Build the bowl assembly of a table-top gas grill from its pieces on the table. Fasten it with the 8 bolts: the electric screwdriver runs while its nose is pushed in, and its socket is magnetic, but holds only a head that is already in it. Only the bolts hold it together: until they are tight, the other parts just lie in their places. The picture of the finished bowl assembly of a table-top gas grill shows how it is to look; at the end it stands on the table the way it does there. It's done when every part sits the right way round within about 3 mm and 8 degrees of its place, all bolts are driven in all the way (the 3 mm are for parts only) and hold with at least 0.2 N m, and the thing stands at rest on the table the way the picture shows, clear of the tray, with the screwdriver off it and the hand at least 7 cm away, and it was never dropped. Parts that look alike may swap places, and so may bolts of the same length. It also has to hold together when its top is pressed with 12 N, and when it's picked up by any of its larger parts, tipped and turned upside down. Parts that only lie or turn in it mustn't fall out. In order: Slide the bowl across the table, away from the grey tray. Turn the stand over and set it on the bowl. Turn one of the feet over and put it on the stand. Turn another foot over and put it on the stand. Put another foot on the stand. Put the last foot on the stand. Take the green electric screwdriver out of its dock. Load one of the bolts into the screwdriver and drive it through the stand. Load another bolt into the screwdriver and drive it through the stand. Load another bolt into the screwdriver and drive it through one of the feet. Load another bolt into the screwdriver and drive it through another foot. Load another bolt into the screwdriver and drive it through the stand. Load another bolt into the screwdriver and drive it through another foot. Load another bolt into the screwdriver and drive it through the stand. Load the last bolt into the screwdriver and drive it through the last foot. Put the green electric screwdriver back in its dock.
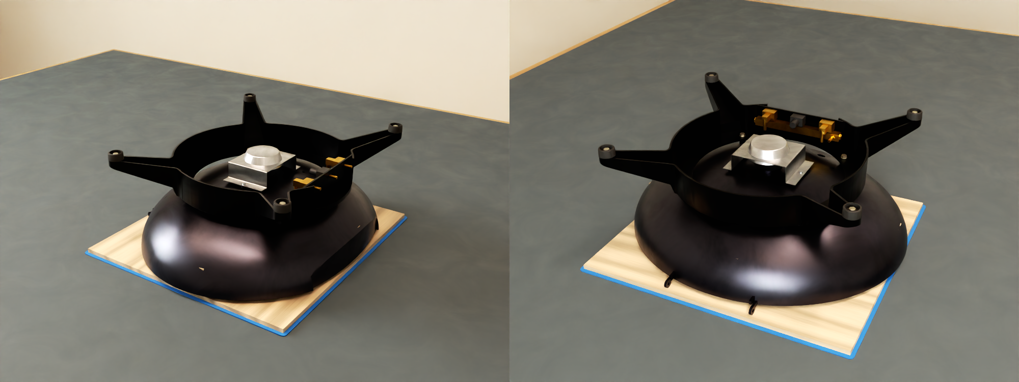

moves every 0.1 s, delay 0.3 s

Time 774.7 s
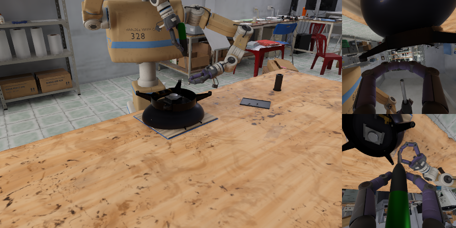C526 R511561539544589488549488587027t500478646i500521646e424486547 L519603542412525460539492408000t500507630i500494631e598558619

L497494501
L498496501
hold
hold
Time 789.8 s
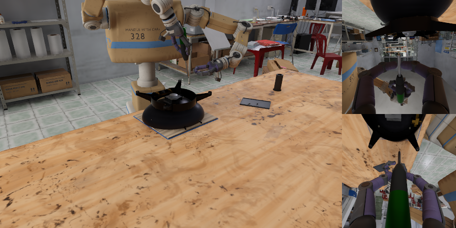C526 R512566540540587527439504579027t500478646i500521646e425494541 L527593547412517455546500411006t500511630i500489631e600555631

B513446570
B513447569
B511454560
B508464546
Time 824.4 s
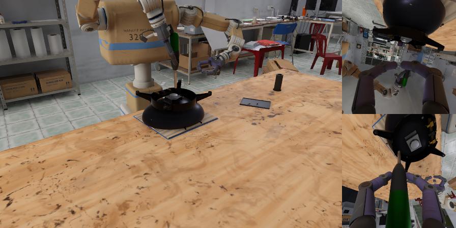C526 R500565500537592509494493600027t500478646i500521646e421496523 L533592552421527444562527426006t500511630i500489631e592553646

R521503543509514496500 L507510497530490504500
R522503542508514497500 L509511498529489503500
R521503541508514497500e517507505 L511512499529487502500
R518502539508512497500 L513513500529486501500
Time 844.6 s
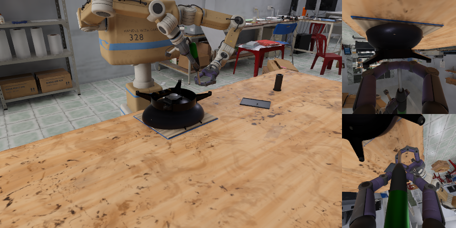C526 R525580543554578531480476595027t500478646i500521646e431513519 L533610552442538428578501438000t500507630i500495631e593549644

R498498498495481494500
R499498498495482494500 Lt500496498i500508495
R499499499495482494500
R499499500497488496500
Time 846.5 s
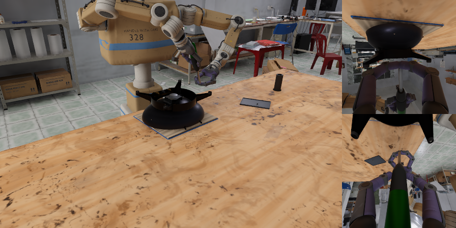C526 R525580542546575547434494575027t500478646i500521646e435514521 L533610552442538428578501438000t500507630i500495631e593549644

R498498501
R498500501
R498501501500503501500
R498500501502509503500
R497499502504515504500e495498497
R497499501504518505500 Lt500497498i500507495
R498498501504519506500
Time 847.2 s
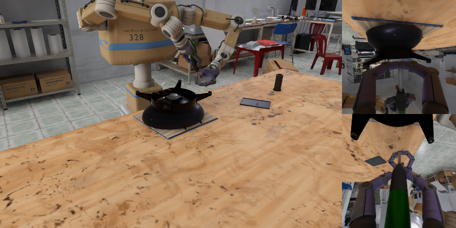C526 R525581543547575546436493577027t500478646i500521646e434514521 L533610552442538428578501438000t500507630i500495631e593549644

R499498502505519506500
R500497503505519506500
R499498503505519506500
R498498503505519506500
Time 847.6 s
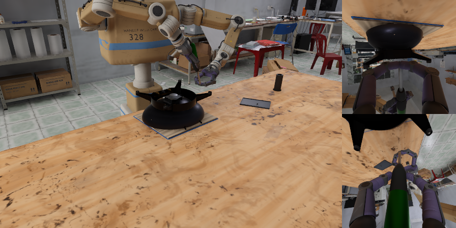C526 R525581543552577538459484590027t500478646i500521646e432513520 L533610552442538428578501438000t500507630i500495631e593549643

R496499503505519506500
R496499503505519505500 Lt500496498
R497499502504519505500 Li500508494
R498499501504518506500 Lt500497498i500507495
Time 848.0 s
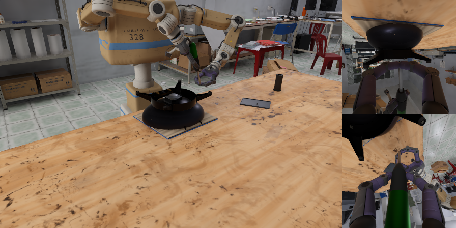C526 R525580543554578530482476595027t500478646i500521646e431513519 L533610552442538428578501438000t500507630i500495631e593549643

R499498501505518506500
R500498501505519506500
R501499501505519506500
R500499502504515505500e510496509 Lt500496498i500508494
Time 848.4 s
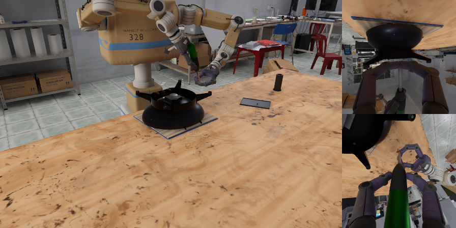C526 R525581543555581521510469595027t500478646i500521646e431512520 L533610552442538428578501438000t500507630i500495631e593549643

R499499503502509502500 Lt500495498
R498500503 Li500509493
R499500502500500500500 Lt500495497i500510493
R499500501
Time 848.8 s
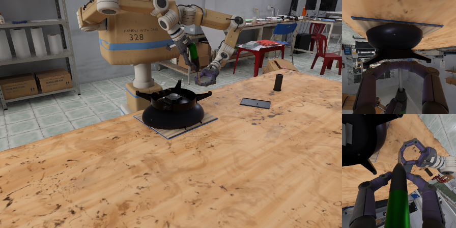C526 R525581543552584512537464586027t500478646i500521646e435511523 L533610552442538428578501438000t500507630i500495631e593549643

hold
hold
hold
hold
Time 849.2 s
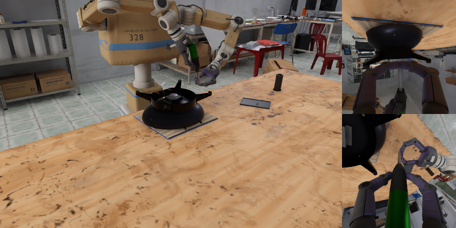C526 R525581544552584512538464585027t500478646i500521646e435511523 L533610552442538428578501438000t500507630i500494631e593549644

R498498501
R498497500
R498496500
R498496500
R498496500
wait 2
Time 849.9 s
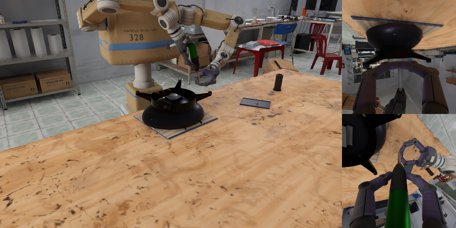C526 R525580543552584512538464585027t500478646i500521646e435510523 L533610552442538428578501438000t500507630i500494631e593549644

hold
hold
hold
R498498501
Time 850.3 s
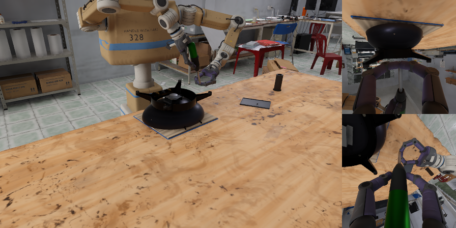C526 R525580543552584512538464585027t500478646i500521646e435510523 L533610552442538428578501438000t500507630i500494631e593549644

R499500501
R499500502499496499500
R498499501497489497500
R497499500495484495500
R497499499495481494500
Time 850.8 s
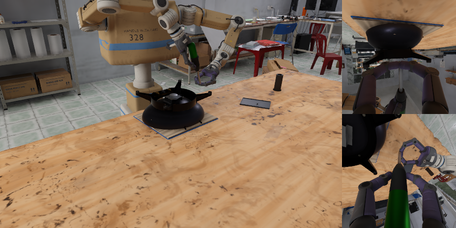C526 R525580543552584512538464585027t500478646i500521646e435510523 L533610552442538428578501438000t500507630i500494631e593549644

R498499499495481494500
R499499498495481494500
R499499499495481494500
R499498500496481494500
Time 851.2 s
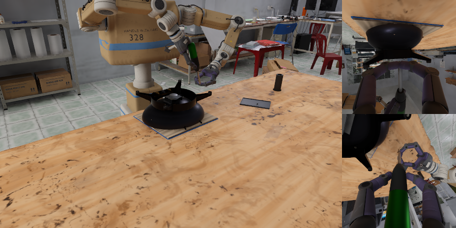C526 R525580543554582519515468594027t500478646i500521646e433512521 L533610552442538428578501438000t500507630i500494631e593549644

R499498500496481494500
R499498501495481494500e502500501
R499499501495482494500
R498499501495482494500
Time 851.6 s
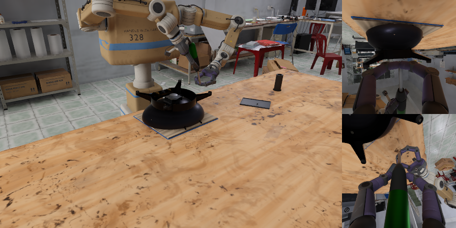C526 R525580543554579529487474596027t500478646i500521646e431513519 L533610552442538428578501438000t500507630i500494631e593549644

R498499499495481494500
R498499499495481494500
R499499499495481494500
R499499499495482494500
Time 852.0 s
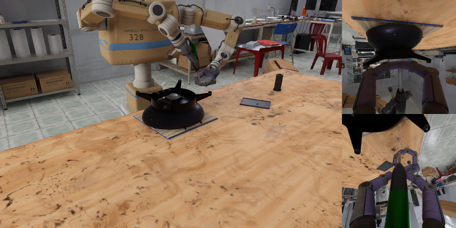C526 R525580543552577538460483590027t500478646i500521646e431513520 L533610552442538428578501438000t500507630i500494631e593549644

R500499500496486495500
hold
R499500501
R499500501500500500500
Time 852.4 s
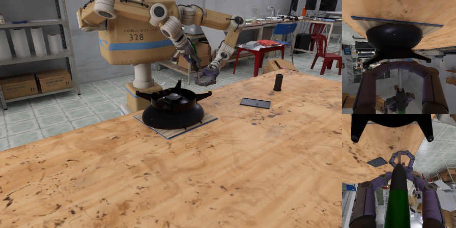C526 R525581542547575546437493577027t500478646i500521646e434514521 L533610552442538428578501438000t500507630i500494631e593549644

hold
hold
hold
R498499501
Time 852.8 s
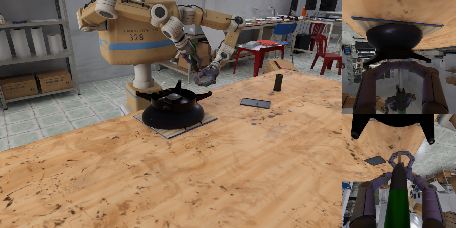C526 R525581542546575547434494575027t500478646i500521646e435514521 L533610552442538428578501438000t500507630i500494631e593549644

hold
R498497500
R498496500
R498495500
Li500511492
Lt500494497
Lt500493496i500512491
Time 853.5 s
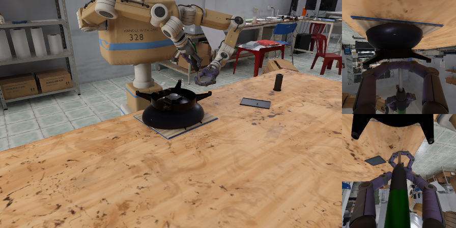C526 R525580542546575547434494575027t500478646i500521646e435514521 L533610552442538428578501438000t500507630i500494631e593549643

Li500513490
hold
hold
R498497500
hold
R498497500
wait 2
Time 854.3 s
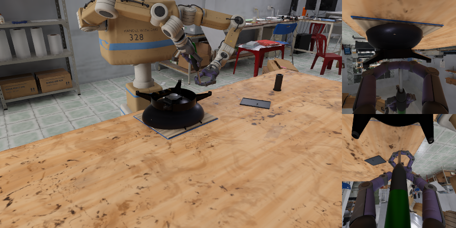C526 R525580542546575547434494575027t500478646i500521646e435514521 L533610552442538428578501438000t500507630i500494631e593549644

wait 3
R498497501
R498495500
R497493499
R496490499
R496489499
R496489499
R497491498
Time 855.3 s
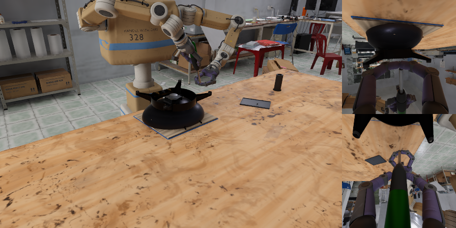C526 R525579542546575547434494575027t500478646i500521646e434513521 L533610552442538428578501438000t500507630i500494631e593549644

R497494499
hold
hold
hold
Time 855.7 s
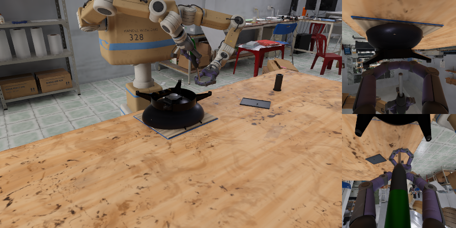C526 R524575541546575547434494575027t500478646i500521646e433511521 L533610552442538428578501438000t500507630i500494631e593549644

hold
R498496500
R496490498
R495485497
R495488498
hold
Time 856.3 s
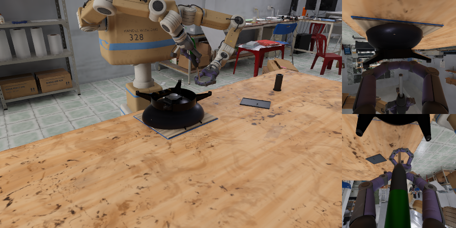C526 R524575541546575547434494575027t500478646i500521646e433511521 L533610552442538428578501438000t500507630i500494631e593549644

hold
hold
hold
hold
hold
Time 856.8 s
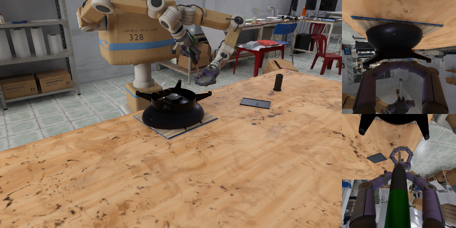C526 R523572540546575547434494575027t500478646i500521646e432509521 L533610552442538428578501438000t500507630i500494631e593549644

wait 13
R498500501
R499505502
R500510504
R500512505
R500511505
R500508504
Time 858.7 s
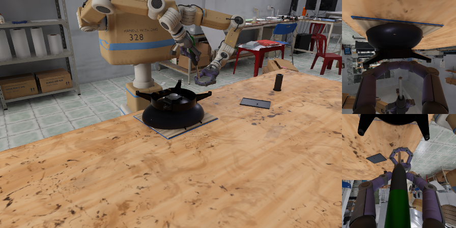C526 R523573540546575547434494575027t500478646i500521646e432510521 L533610552442538428578501438000t500507630i500494631e593549644

R500505503
R499504503
R499503502
R499502502
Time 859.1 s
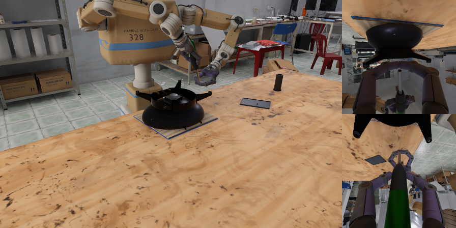C526 R524578542546575547434494575027t500478646i500521646e433513521 L533610552442538428578501438000t500507630i500494631e593549644

R499501502
R499501502
R499500502
hold
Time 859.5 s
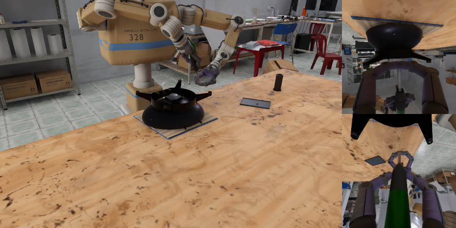C526 R525580543546575547434494575027t500478646i500521646e434514521 L533610552442538428578501438000t500507630i500494631e593549644

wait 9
R498499501
R498499501501505502500
R497499501503512504500
R497499501505517506500e495499497
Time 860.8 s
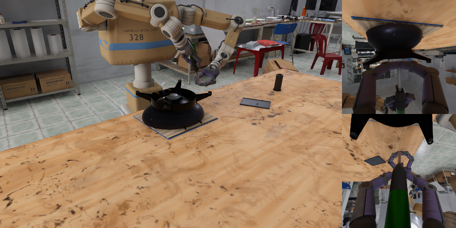C526 R525581543546575547434494575027t500478646i500521646e434514521 L533610552442538428578501438000t500507630i500494631e593549644

R497499501505519506500
R499498501505519506500
R499498502505519506500
R499497502505519506500
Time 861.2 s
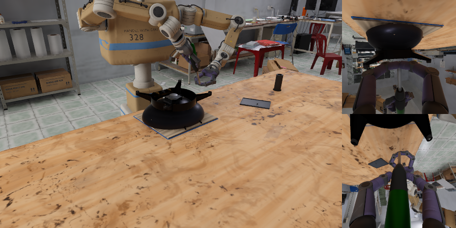C526 R524581543549576544442490581027t500478646i500521646e432514520 L533610552442538428578501438000t500507630i500494631e593549643

R498497502505518506500
R497497502505518506500
R497497502505518506500
R498498502505519506500
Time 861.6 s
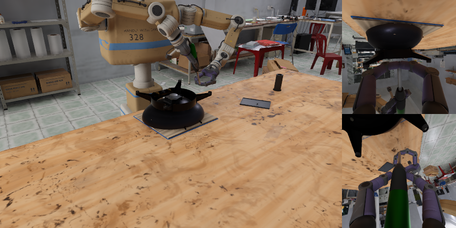C526 R525581543553577535471478593027t500478646i500521646e431514519 L533610552442538428578501438000t500507630i500494631e593549643

R498498502505519506500
R498498501505518507500e506495505
R498497501505518506500 Lt500494497i500512491
R499497501505518506500
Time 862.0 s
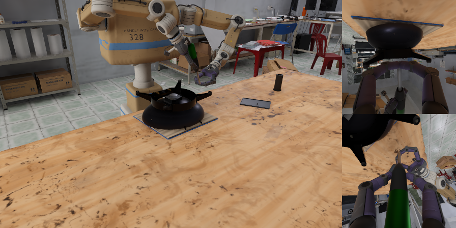C526 R524581543554580526498470595027t500478646i500521646e431513519 L532610552442538428578501438000t500507630i500494631e593549643

R500497501505518506500
R500497501504513505500 Lt500493496i500513490
R499499502
R498499502500501501500 Lt500496498i500510493
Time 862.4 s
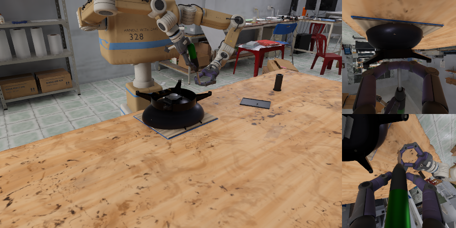C526 R524581543553583518525464590027t500478646i500521646e433512521 L532610552442538428578501438000t500507630i500494631e593549643

Lt500498499i500507495
hold
hold
hold
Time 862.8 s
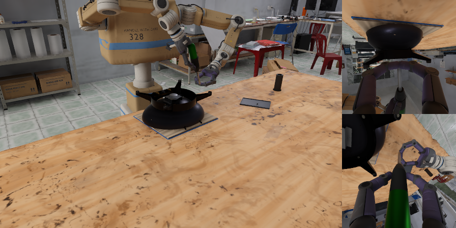C526 R525581544551585515537462585027t500478646i500521646e435512522 L533610552442538428578501438000t500507630i500494631e593549643

hold
R498497501
R498496500
R498496500
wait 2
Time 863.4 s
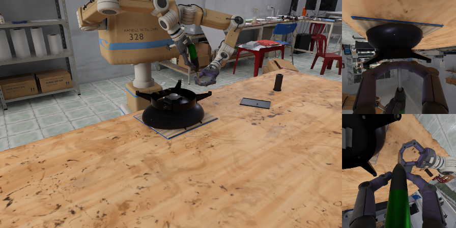C526 R525581544551585515537463585027t500478646i500521646e435511522 L533610552442538428578501438000t500507630i500495631e593549643

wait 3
Lt500499499i500504497
Lt500499500i500501500
Lt500502500i500498500
Lt500505500i500495500
hold
Lt500502500
Li500498500
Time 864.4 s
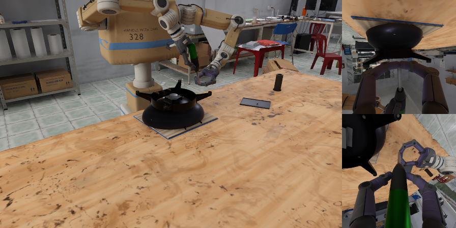C526 R525580544551585515537463585027t500478646i500521646e435511522 L533610552442538428578501438000t500508631i500493631e593548643

hold
R498497500
R497495500
R496493499
R496490498
R496489498
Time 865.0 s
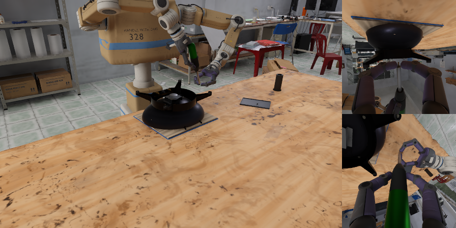C526 R525580544551585515537463585027t500478646i500521646e435511522 L533610552442538428578501438006t500511631i500489631e593549643

R495489498
R495491498
hold
hold
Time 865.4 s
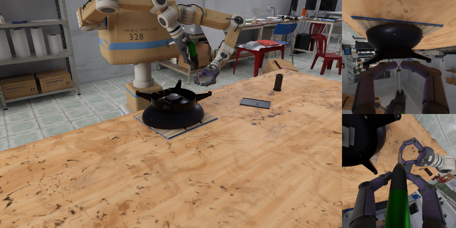C526 R524578543551585515537463585027t500478646i500521646e434510522 L533610552442538428578501438006t500511631i500489631e593549643

hold
hold
hold
hold
hold
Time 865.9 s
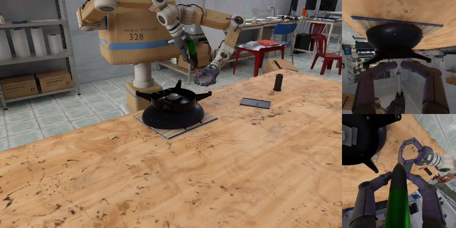C526 R523576542551585515537463585027t500478646i500521646e433509522 L533610552442538428578501438006t500511631i500489631e593549643

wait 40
R498497500
R497495498
R493492492498498500500
R489490486496495501500
R485490478494492502500
R482490470493490503500
R480490466492488504500e491486503
